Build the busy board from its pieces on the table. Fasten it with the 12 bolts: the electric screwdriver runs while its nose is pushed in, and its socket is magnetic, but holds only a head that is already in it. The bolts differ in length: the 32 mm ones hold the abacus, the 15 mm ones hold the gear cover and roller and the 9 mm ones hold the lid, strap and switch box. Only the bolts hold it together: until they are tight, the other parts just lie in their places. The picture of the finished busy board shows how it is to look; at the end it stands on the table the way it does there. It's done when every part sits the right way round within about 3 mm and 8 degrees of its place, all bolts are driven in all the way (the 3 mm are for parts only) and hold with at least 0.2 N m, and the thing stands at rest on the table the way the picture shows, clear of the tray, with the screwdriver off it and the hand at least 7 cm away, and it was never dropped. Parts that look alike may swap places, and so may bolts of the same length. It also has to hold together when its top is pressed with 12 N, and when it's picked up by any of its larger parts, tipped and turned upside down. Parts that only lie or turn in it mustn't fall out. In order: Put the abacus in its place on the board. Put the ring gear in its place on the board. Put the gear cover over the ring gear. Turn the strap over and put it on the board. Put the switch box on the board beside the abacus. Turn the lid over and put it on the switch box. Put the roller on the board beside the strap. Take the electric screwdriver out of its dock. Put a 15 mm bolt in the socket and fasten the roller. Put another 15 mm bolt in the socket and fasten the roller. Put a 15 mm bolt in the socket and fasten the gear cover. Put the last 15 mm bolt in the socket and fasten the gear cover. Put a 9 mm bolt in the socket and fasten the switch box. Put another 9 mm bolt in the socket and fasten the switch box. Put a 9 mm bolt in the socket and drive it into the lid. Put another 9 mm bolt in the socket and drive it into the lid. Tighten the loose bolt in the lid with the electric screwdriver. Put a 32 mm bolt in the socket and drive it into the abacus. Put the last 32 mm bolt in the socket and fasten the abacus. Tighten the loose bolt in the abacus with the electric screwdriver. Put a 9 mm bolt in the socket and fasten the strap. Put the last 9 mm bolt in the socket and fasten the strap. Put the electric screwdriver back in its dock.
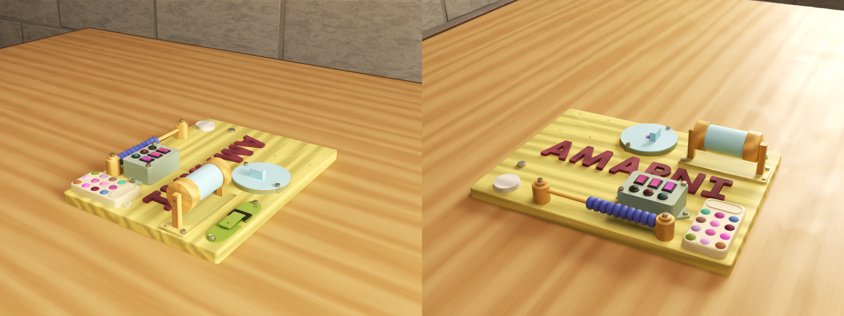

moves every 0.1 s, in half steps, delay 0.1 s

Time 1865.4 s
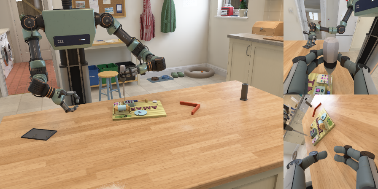C520 R407632569577558527480562424014t500484629i512515631m488515631e336603629 L468604623403517482482501598027t500522644i512478646m488478646e492585705

L493486502
L493488502
hold
hold
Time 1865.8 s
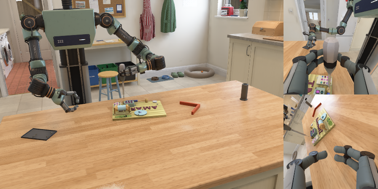C520 R407632569577558527480562424014t500484629i512515631m488515631e336603629 L467602623403517482482501598027t500522644i512478646m488478646e493584706

hold
hold
hold
hold
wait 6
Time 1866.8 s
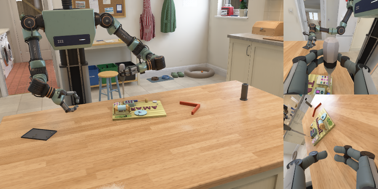C520 R407632569577558527480562424014t500484629i512515631m488515631e336603629 L467602623403517482482501598027t500522644i512478646m488478646e493584706

hold
hold
hold
hold
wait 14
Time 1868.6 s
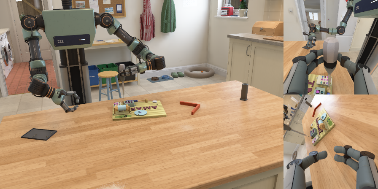C520 R407632569577558527480562424014t500484629i512515631m488515631e336603629 L467602623403517482482501598027t500522644i512478646m488478646e493584706

hold
hold
hold
hold
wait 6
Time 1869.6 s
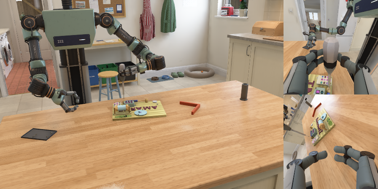C520 R407632569577558527480562424014t500484629i512515631m488515631e336603629 L467602623403517482482501598027t500522644i512478646m488478646e493584706

hold
hold
hold
hold
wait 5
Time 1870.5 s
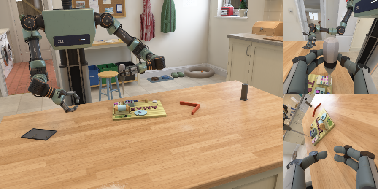C520 R407632569577558527480562424014t500484629i512515631m488515631e336603629 L467602623403517482482501598027t500522644i512478646m488478646e493584706

hold
hold
hold
hold
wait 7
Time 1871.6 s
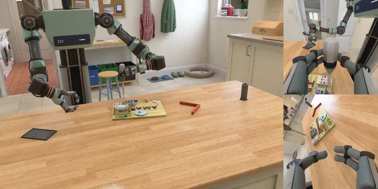C520 R407632569577558527480562424014t500484629i512515631m488515631e336603629 L467602623403517482482501598027t500522644i512478646m488478646e493584706

hold
hold
hold
hold
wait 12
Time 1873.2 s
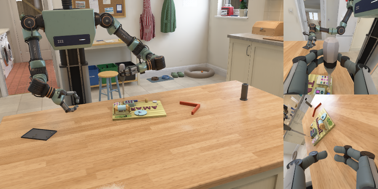C520 R407632569577558527480562424014t500484629i512515631m488515631e336603629 L467602623403517482482501598027t500522644i512478646m488478646e493584706

hold
hold
hold
hold
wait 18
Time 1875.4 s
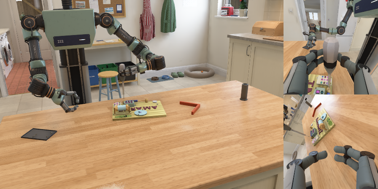C520 R407632569577558527480562424014t500484629i512515631m488515631e336603629 L467602623403517482482501598027t500522644i512478646m488478646e493584706

hold
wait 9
L496498501
hold
L498498501
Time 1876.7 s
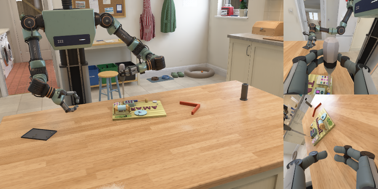C520 R407632569577558527480562424014t500484629i512515631m488515631e336603629 L467602623403517482482501598027t500522644i512478646m488478646e493584706

L498500501
hold
L498500501
L498500501
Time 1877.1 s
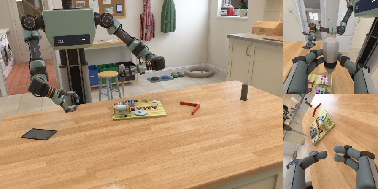C520 R407632569577558527480562424014t500484629i512515631m488515631e336603629 L467603623403517482482501598027t500522644i512478646m488478646e493584706

L498500501
L498500501
L497500503
L497500503
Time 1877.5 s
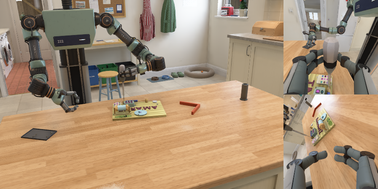C520 R407632569577558527480562424014t500484629i512515631m488515631e336603629 L467604623403517482482502598027t500522644i512478646m488478646e492585705

L498500501
L498500501
hold
L498498501
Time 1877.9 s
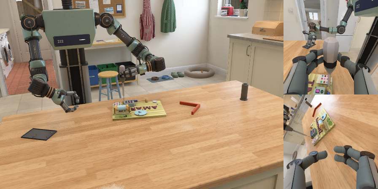C520 R407632569577558527480562424014t500484629i512515631m488515631e336603629 L467604623403517482482502598027t500522644i512478646m488478646e492585705

hold
L498500501
L498504501
L498506501
L496506501
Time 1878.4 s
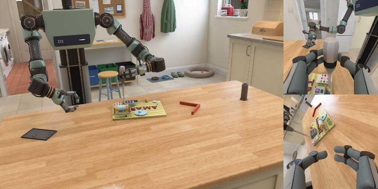C520 R407632569577558527480562424014t500484629i512515631m488515631e336603629 L467605623403517482482501598027t500522644i512478646m488478646e492586705

L496504501
L497504503
L497506503
L498506501
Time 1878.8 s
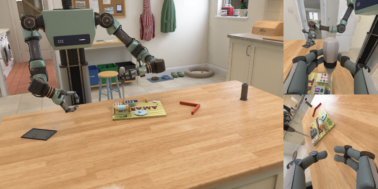C520 R407632569577558527480562424014t500484629i512515631m488515631e336603629 L467607623403517482482502598027t500522644i512478646m488478646e491586705

L498506501
L498506501
L498504501
L498502501
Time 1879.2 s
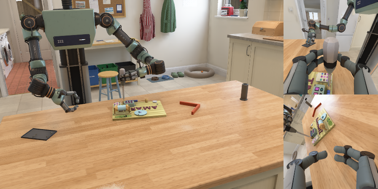C520 R407632569577558527480562424014t500484629i512515631m488515631e336603629 L467609623403517482482501598027t500522644i512478646m488478646e490587704

hold
L498500501
L498500501
L498500501
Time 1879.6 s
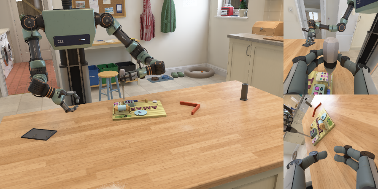C520 R407632569577558527480562424014t500484629i512515631m488515631e336603629 L467610623403517482482501598027t500522644i512478646m488478646e489588704

L498500501
L498496501
hold
hold
hold
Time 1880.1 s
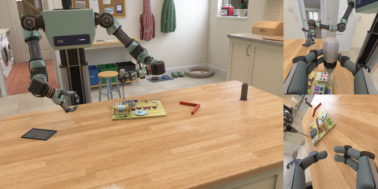C520 R406632569577558527480562424014t500484629i512515631m488515631e336603629 L467610623403517482482501598027t500522644i512478646m488478646e489588704

hold
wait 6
L498500501
L498504501
L498506501
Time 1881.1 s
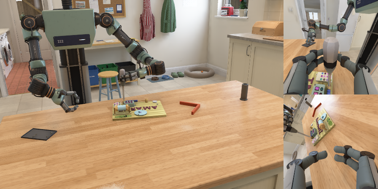C520 R406632569577558527480562424014t500484629i512515631m488515631e336603629 L467610623403517482482502598027t500522644i512478646m488478646e489588704

L498508501
hold
hold
L499504502
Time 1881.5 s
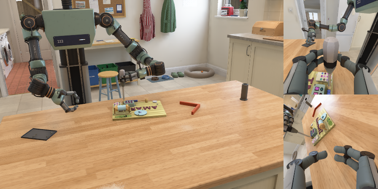C520 R406632569577558527480562424014t500484629i512515631m488515631e336603629 L467611623403516482482502598027t500522644i512478646m488478646e489588703

hold
hold
hold
hold
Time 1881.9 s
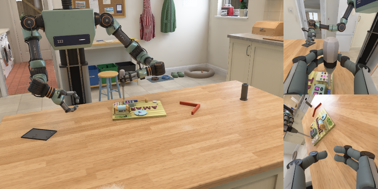C520 R406632569577558527480562424014t500484629i512515631m488515631e336603629 L467611623403516482482502598027t500522644i512478646m488478646e489589703

hold
hold
hold
hold
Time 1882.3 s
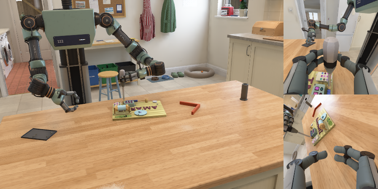C520 R406632569577558527480562424014t500484629i512515631m488515631e336603629 L467611623403516482482502598027t500522644i512478646m488478646e489589703

hold
hold
hold
hold
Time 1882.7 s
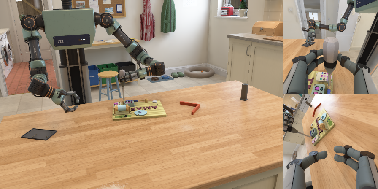C520 R406632569577558527480562424014t500484629i512515631m488515631e336603629 L467611623403516482482502598027t500522644i512478646m488478646e489589703

hold
hold
hold
hold
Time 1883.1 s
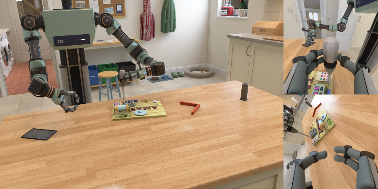C520 R406632569577558527480562424014t500484629i512515631m488515631e336603629 L467611623403516482482502598027t500522644i512478646m488478646e489589703

hold
hold
hold
hold
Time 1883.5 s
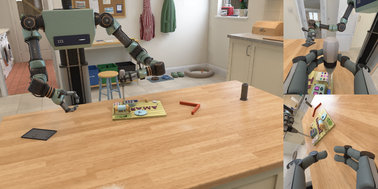C520 R406632569577558527480562424014t500484629i512515631m488515631e336603629 L467611623403516482482502598027t500522644i512478646m488478646e489589703

hold
hold
hold
hold
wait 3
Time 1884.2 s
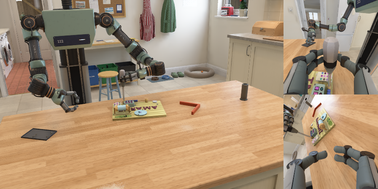C520 R406632569577558527480562424014t500484629i512515631m488515631e336603629 L467611623403516482482502598027t500522644i512478646m488478646e489589703

hold
hold
hold
hold
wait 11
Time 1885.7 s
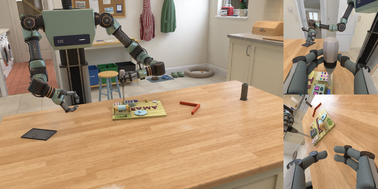C520 R406632569577558527480562424014t500484629i512515631m488515631e336603629 L467611623403516482482502598027t500522644i512478646m488478646e489589703

hold
L499500502500496500500
L499498504500492500500
L497496503501490498500
L497496503501490498500
L498496501
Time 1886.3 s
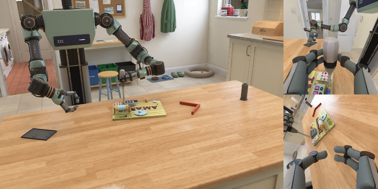C520 R406632569577558527480562424014t500484629i512515631m488515631e336603629 L467611623404517477477502597027t500522644i512478646m488478646e490587706

L498494501
hold
L498492501
hold
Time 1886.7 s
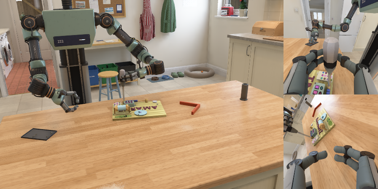C520 R407632569577558527480562424014t500484629i512515631m488515631e336603629 L467611623405517475475501597027t500522644i512478646m488478646e491586708

L498492501
L498494501
L498494501
L498494501
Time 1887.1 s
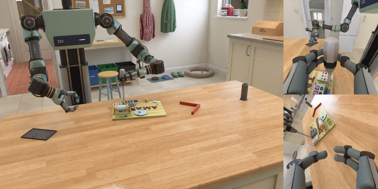C520 R406632569577558527480562424014t500484629i512515631m488515631e336603629 L467610623405517475475502597027t500522644i512478646m488478646e491586708

L498494501
L498492501
L498492501
hold
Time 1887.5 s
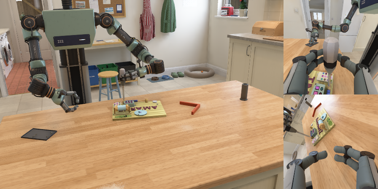C520 R407632569577558527480562424014t500484629i512515631m488515631e336603629 L467609623405517475475502597027t500522644i512478646m488478646e491585709

hold
L498496501
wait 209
R494500498501504502500 L497492503
R484504490508518508500 L495476503
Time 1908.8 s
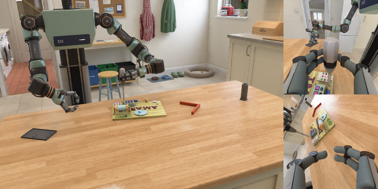C520 R406632569577558527480562424014t500484629i512515631m488515631e336603629 L467609623405517475475502597027t500522644i512478646m488478646e491585709

R470508482514532516500t500501500i500499500 L494456498
R461510475517542523500 L493436496499498502500
R457510468520548526500 L486430484498494506500
R457510466520550526500 L471446463498488516500
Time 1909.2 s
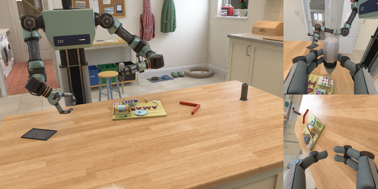C520 R400634564574566514453565440013t500485629i512514631m488515631e332604631 L466598622405516474474502596027t500522644i512478646m488478646e495581711

R457514466520548526500m500499500 L457464443498482524500
R455516465522550527500 L450474433497478528500
R454512465522550527500 L448478432497478528500
R454510465522550527500 L445478434497478528500
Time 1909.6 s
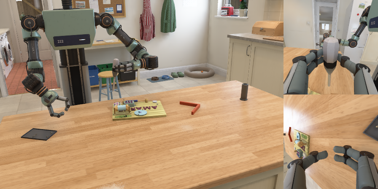C520 R390638556562579500424560474013t500485629i512514631m488514631e330604631 L457591609408498461461497592027t500522644i512478646m488478646e490587708

R456510463520550526500t500501500i500499500m500499500 L444478431497476528500
R458510464519550528500 L446480432497476528500
R458510464521550528500 L448482432497478528500
R460510464522550527500 L451484437497480526500
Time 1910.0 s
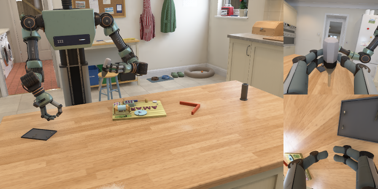C520 R380641548543590494411544515011t500485629i512514631m488514631e331603627 L446586593418478446447489584027t500522644i512478646m488478646e474599701

R458512464522550527500 L455488444498482522500
R456514463521552528500 L463490459498486516500
R454514463521552528500 L478492475497490510500
R458512464520550526500 L490496491499496504500
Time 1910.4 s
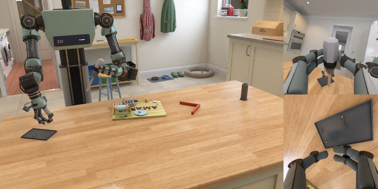C520 R371644540522598497418520554011t500486629i512513631m488513631e334598618 L437583581430466438440482578027t500522644i512478646m488478646e456606694

R462512463520546526500t500501500i500499500m500499500
R467510468517538523500
R475506479510528517500
R486502492504516507500
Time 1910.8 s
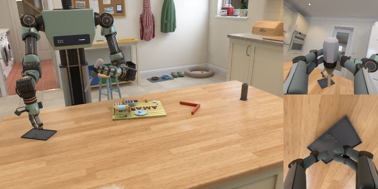C520 R363647533505600507438498578010t500486630i512513631m488513631e337590606 L437584580430465437439482577027t500522644i512478646m488478646e454606693

R496498499
R499496502500500500500
L499496502
R501498502
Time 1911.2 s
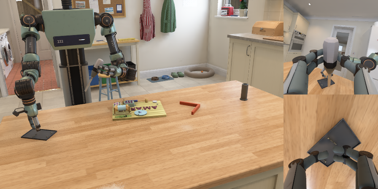C520 R362647532503600508442495581009t500486630i512512631m488513631e337588603 L437583581430465437439482577027t500522644i512478646m488478646e454606693

hold
hold
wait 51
R496502501t500501499i500499499m500499499
R492510498t500503499i500497499m500498499
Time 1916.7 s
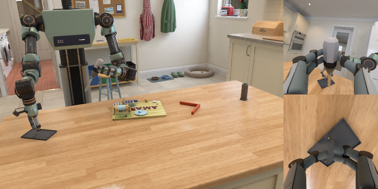C520 R362647532503600508441495581009t500486630i512512631m488513631e337588603 L437583581430465437439482577027t500522644i512478646m488478646e454606693

R488518493t500505497i500496498m500496498
R486524490t500507496i500494497m500494497
R488526493
R492520498t500497503i500502502m500501502
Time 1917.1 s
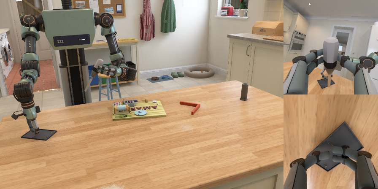C520 R360651530503600508441495581001t500491627i512509629m488509629e337586602 L437583581430465437439482577027t500522644i512478646m488478646e454606693

R496512501m500503503
R498504501
Rt500498501m500502501
hold
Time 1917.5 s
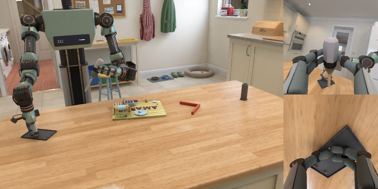C520 R359655530503600508441495581004t500489629i512510631m488510630e336586601 L437583581430465437439482577027t500522644i512478646m488478646e454606693

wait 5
R501498502
R501500502
R499500502
R499502502
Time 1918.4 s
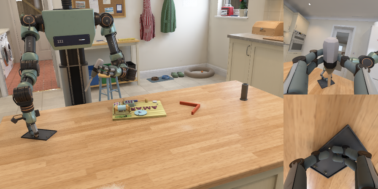C520 R359655530503600508441495581005t500488630i512510631m488511631e337585601 L437583581430465437439482577027t500522644i512478646m488478646e454606693

R499502502
R499502502
R499504502
hold
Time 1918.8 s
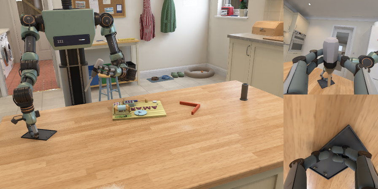C520 R359656529503600508441495581005t500488629i512510631m488511631e337585600 L437583581430465437439482577027t500522644i512478646m488478646e454606693

R499496502
hold
hold
R499498504
